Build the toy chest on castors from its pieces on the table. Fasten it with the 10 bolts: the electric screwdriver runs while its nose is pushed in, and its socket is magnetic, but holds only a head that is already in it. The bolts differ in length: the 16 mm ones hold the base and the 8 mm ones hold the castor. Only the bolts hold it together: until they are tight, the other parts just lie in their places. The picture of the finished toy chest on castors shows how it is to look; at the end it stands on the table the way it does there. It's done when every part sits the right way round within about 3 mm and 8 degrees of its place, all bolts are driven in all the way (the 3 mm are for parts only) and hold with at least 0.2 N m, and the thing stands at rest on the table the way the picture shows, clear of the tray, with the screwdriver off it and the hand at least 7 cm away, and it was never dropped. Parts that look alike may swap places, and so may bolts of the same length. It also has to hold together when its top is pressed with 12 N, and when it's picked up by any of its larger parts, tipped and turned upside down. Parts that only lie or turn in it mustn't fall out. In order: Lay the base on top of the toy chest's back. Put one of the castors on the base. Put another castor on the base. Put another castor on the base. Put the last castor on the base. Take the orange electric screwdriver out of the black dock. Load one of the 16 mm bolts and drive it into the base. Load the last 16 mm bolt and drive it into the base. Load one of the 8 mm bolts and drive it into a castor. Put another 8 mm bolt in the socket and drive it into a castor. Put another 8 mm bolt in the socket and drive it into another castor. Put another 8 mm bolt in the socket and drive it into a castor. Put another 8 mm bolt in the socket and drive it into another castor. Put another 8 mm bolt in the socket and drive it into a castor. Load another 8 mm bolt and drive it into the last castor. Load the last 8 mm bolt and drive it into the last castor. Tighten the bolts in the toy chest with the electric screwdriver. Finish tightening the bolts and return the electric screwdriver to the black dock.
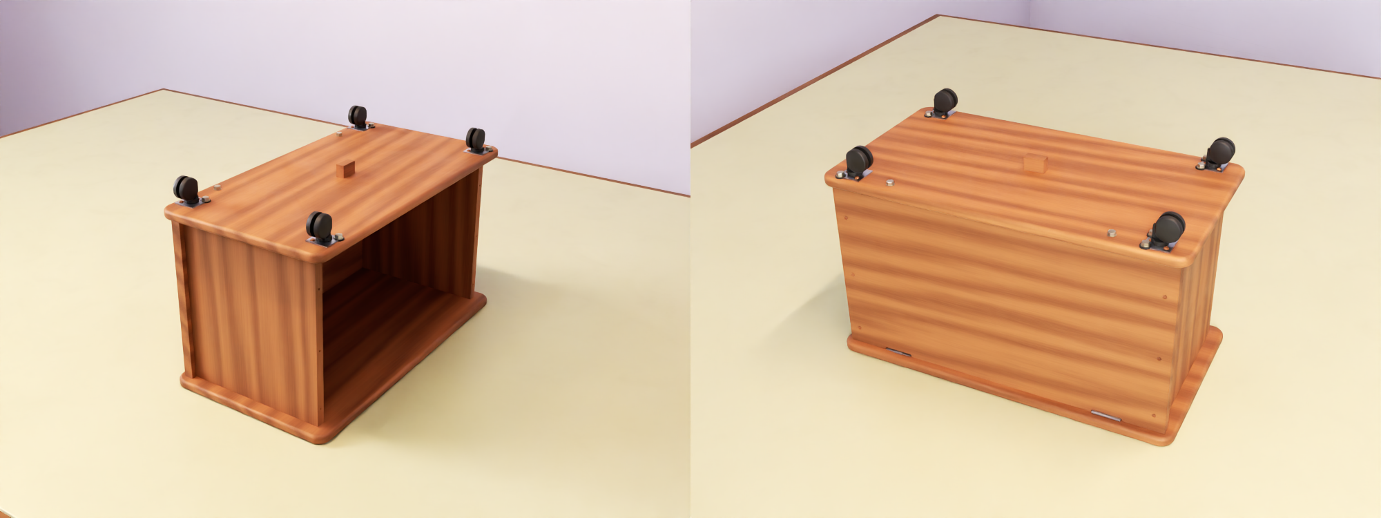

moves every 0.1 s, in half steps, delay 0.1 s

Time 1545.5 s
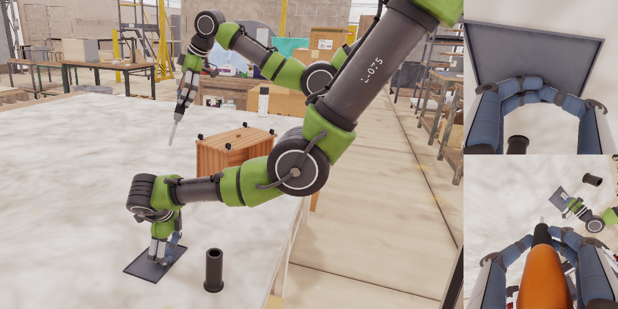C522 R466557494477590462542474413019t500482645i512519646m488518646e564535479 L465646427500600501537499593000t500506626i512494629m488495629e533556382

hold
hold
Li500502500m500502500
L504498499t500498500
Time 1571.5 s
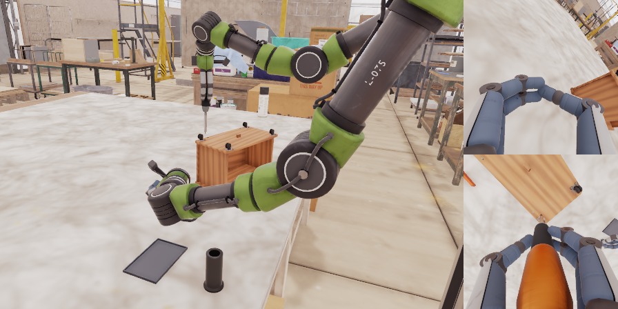C522 R481561543502600500518500402019t500482645i512519646m488518646e560525492 L453614470452542577560451564000t500504629i512497630m488495631e538558384

R502518500
R502512498
hold
hold
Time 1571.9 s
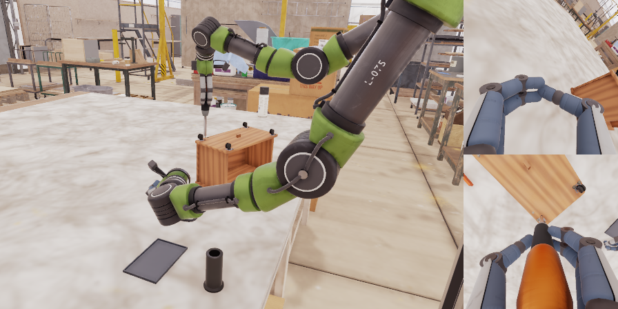C522 R480565544502600500518500402019t500482645i512519646m488518646e560526492 L453614470452542577560451564000t500504629i512497630m488495631e538558384

hold
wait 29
R502498498
R502500498
R502502498
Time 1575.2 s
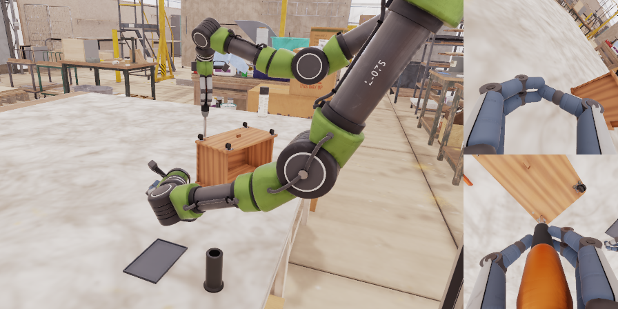C522 R480565544502600500518500402019t500482645i512519646m488518646e561526492 L453614470452542577560451564000t500504629i512497630m488495631e538558384

R502504498
R502506498
R502506498
hold
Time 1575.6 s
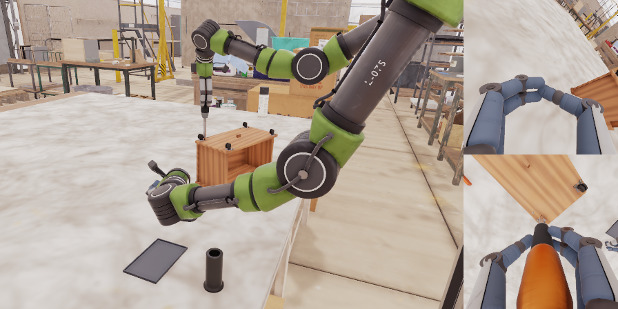C522 R480566544502600500518500402019t500482645i512519646m488518646e561526492 L453614470452542577560451564000t500504629i512497630m488495631e538558384

hold
hold
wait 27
R504504499
R504510499
